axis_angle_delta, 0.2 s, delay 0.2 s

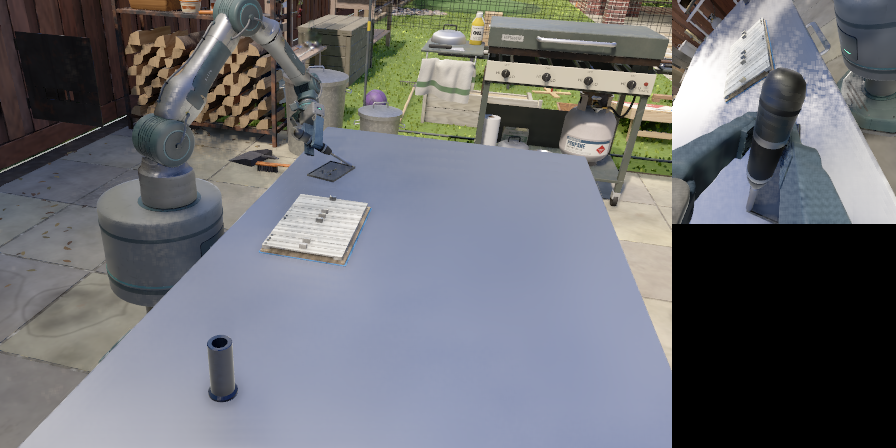R 343 332 72, 27 -72 -64, -67 34 -66, 26. Base. Camera 831 -1270 668, -21 87 -45, 97 26 4

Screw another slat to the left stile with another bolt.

position: -0.2 -0.1 0.7; rotation: 0.32 -0.92 -0.25 0.2; gripper: 0.0
base: 0.0 0.0 0.0
